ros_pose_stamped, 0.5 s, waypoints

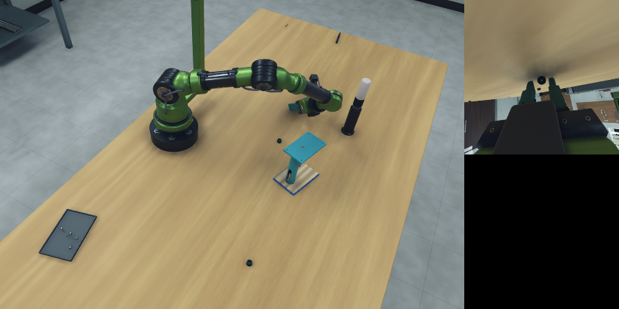R 319 358 784, -65 38 -66, -50 -87 0, 30. Camera 613 -773 1724, -30 61 -74, 87 48 4
pose: {position: {x: 0.3195, y: 0.3579, z: 0.7843}, orientation: {x: -0.879, y: 0.235, z: 0.401, w: 0.109}}
gripper: {position: 0.0299}

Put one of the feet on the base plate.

pose: {position: {x: 0.3121, y: 0.3617, z: 0.7861}, orientation: {x: -0.955, y: 0.256, z: 0.145, w: 0.037}}
